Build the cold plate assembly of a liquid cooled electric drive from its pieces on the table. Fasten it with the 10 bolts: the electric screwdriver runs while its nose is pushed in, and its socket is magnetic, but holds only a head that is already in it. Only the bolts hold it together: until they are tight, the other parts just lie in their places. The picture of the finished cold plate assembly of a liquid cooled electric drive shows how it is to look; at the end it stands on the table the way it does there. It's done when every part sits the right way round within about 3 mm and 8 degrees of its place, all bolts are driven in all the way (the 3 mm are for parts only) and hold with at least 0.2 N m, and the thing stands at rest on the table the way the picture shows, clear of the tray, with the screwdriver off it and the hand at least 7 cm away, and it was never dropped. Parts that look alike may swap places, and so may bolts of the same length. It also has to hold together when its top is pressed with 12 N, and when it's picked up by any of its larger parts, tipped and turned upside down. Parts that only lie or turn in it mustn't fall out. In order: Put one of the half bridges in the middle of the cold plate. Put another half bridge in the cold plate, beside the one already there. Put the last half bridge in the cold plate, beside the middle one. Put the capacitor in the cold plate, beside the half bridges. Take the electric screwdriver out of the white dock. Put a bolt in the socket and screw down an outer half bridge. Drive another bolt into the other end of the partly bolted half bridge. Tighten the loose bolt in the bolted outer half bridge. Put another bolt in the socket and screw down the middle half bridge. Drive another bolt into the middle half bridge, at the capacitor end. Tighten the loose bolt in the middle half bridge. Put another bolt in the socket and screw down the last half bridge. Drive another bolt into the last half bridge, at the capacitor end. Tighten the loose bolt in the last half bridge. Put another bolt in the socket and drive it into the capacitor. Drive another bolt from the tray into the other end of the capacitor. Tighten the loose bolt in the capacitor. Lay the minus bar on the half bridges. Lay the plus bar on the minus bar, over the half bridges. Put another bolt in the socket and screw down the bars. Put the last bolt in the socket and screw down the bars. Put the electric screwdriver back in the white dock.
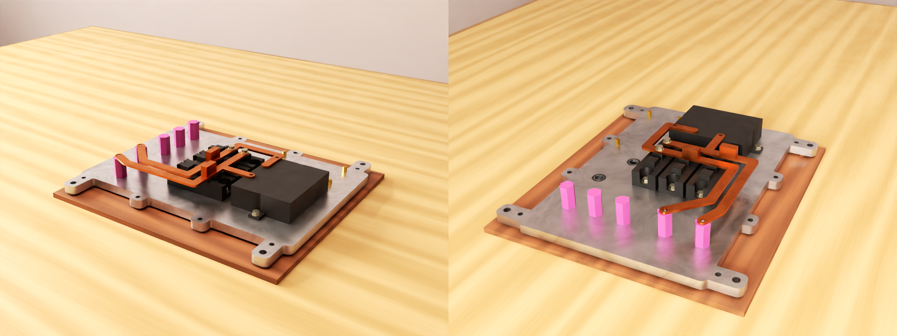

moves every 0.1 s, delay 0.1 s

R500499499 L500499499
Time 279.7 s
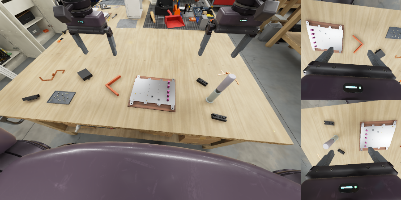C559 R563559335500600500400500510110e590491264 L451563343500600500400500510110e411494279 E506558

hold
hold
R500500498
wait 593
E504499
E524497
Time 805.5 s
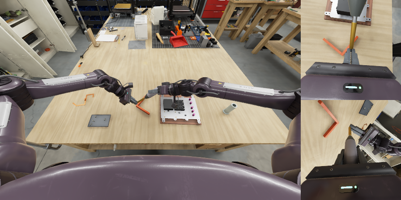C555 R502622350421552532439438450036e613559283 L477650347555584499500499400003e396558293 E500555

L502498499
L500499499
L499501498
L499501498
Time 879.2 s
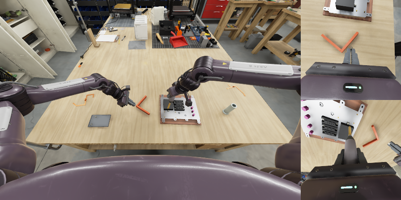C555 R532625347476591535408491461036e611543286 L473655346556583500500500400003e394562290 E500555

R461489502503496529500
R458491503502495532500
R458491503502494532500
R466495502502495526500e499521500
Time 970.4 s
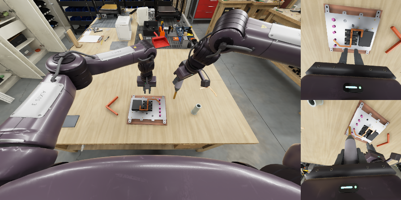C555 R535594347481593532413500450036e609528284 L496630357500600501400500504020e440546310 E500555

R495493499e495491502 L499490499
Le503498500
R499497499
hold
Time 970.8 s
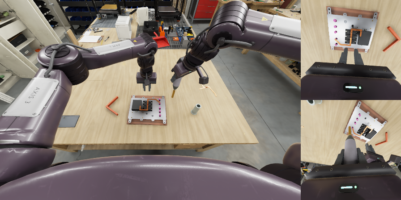C555 R534593347481593532413500450036e608527284 L495628357500600500400500503020e440545310 E500555

hold
L499499498
B501498498
B502491493
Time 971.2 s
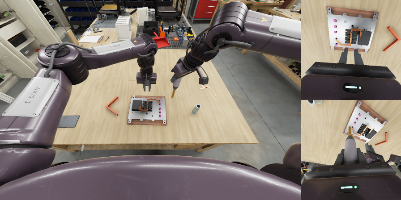C555 R534593347481593532413500450036e608527284 L496628357500600500400500503020e441545310 E500555

B504483486
B506474479
B508466473
B510459467
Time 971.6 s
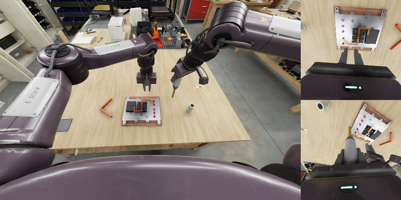C555 R534593347482593532413500450036e610527284 L496628357500600500400500503020e442545310 E500555

B511454463
B511449459
B512446456
B513443454
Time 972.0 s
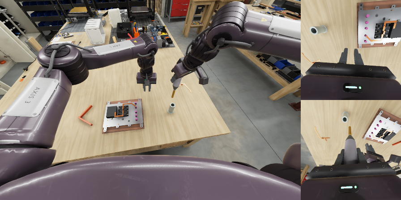C556 R534593347481593532413500450036e609527283 L496628357500600500400500504020e441545310 E500555

B513442453
B512442452
B512443453
B512445456
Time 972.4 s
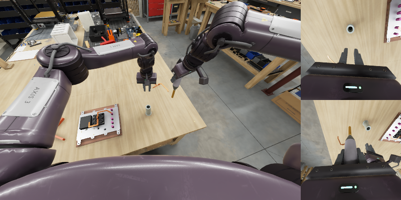C556 R534594346481593532413500450036e608527283 L495628357500600500400500503020e440545310 E500555

B511449459
B510455463
B509461468
B508468474
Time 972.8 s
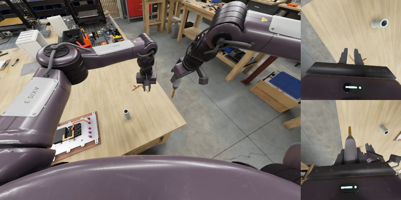C556 R533593347481593532413500450036e607527283 L495628357499600500400499503020e439545310 E500555

B506475480
B504483487
B502492494
hold
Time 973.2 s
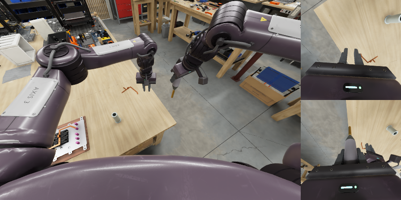C556 R533593347481593532413499450036e606527284 L494628357499600500400499503020e438545310 E500555

hold
hold
hold
hold
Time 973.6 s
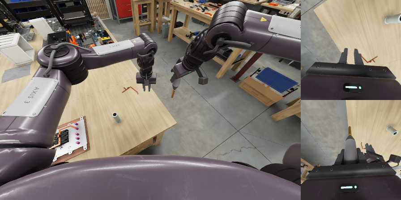C555 R534593347482593532413500450036e609527284 L496628357500600500400500504020e441545310 E500555

hold
hold
hold
hold
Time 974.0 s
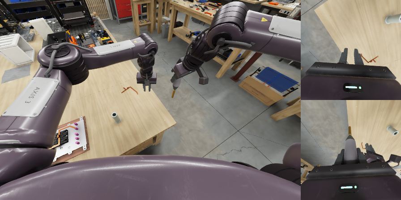C555 R533593347481593532413500450036e608527284 L495628357500600500400500504020e440545310 E500555

hold
hold
R500501498 L500501498
R500506498e498508502 L499507498
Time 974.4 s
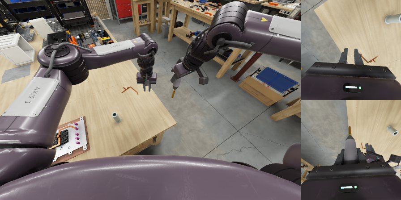C555 R534594347481593532413500450036e608527284 L496628357500600500400500504020e440545310 E500555

R499512499e498515502 L498514498
R499517499e498521502 L498519499e503522500
R498522499e498525502 L499523499e504525500
R499527498e498529501 L499528498e504530500
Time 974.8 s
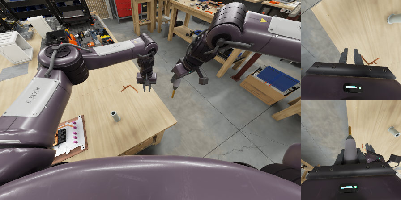C555 R534594347481593532413500450036e608528284 L496629357500600500400500503020e440546310 E500555

R499529498e498532501 L499530498e503533500
R499530498e497534500 L499532498e503534500
R499530499e497534499 L499531499e503533500
R499529498e496533498 L499530498e503532499
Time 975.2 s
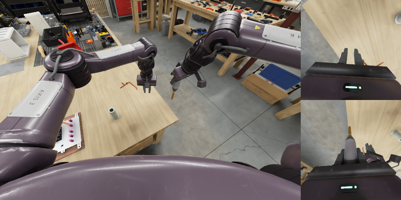C555 R534599347481593532413500450036e609532285 L496633357500600500400500503020e440550310 E500555

R499526498e495530496 L499527499e503529499
R499522498e495526496 L499523498e503525499
R499517499e494521495 L499517498
R499510499e494515495 L498511499
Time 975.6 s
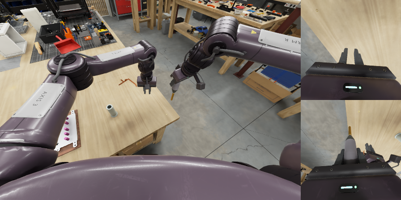C555 R534600347481593532413500450036e609533285 L496634357500600500400500504020e440552310 E500555

R499504498e495508496 L499505499
L499501498e504499499
hold
R499497499
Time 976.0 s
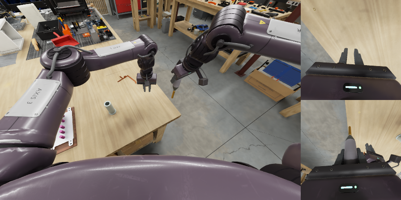C555 R534594347481593532413500450036e608528284 L495628357500600501400500504020e440546310 E500555

hold
hold
hold
hold
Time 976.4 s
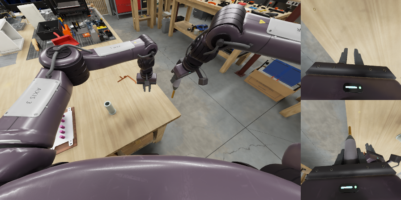C555 R534595347481593532413500450036e608528284 L496629357500600500400500503020e440546310 E500555

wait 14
L498499499500500500504
L497499501501501499500
L492500505502503498500e494495499
L482502513504507496500e485489498
L473502521507510495500e475489496
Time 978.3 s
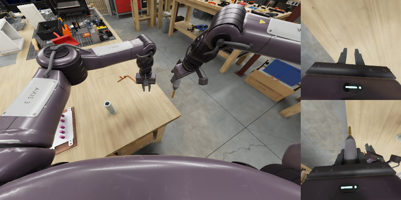C555 R534594347481593532413500450036e608528284 L493629359502600502400502507024e436543310 E500555

L467501526509512494500
L464501528510514493500
L462502531511514493500
L462503531512514493500
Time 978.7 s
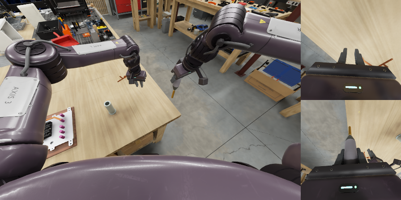C555 R534594347481593532413500450036e608528284 L479630372513598515404509527024e421543307 E500555

L462502531512514494500
L463502531512514495500
L465502531513513495500
L465502530513512496500
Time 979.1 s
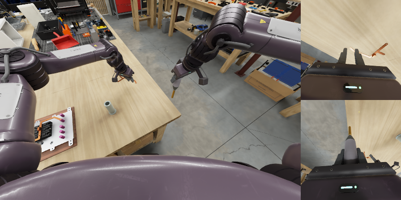C555 R534594347481593532413500450036e609528284 L462632387526592528414510549024e410546302 E500555

L464502530514513496500
L466502529514512496500
L473505524511509498500
L484506519508506499500
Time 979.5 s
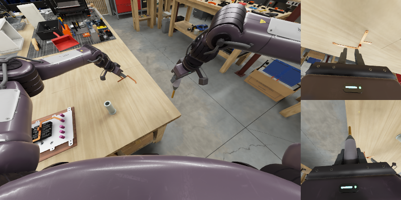C555 R534594347481593532413500450036e609528284 L447633401538584539425503566024e408551301 E500555

L495508514505504499500
L501508508
L503505503501500500500
L502502500
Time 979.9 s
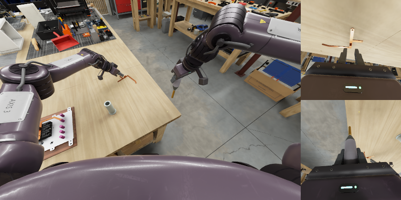C555 R534594347481593532413500450036e609528284 L445637406541581542428500570024e412555303 E500555

hold
hold
hold
hold
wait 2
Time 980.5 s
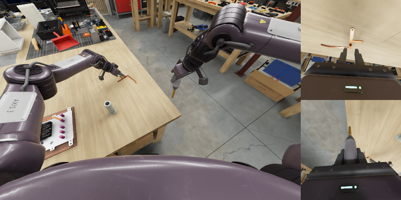C555 R534594347481593532413500450036e609528284 L445638407541581542428500570024e412556303 E500555

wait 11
L502501499
L504504501
L506508503
L507511505
L507511505
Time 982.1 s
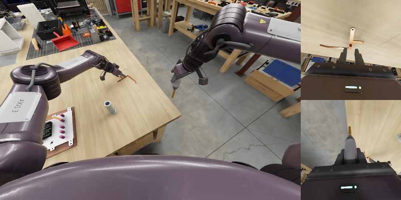C555 R534594347481593532413500450036e609528284 L447641408541581542428500570024e418559305 E500555

L505509503
L503505501
L502502499
hold
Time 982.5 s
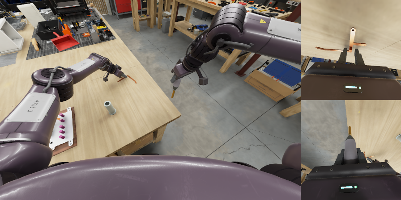C555 R534594347481593532413500450036e609528284 L449644411541581542428500570024e423562306 E500555

L500499497
L500499497501500500476
hold
hold
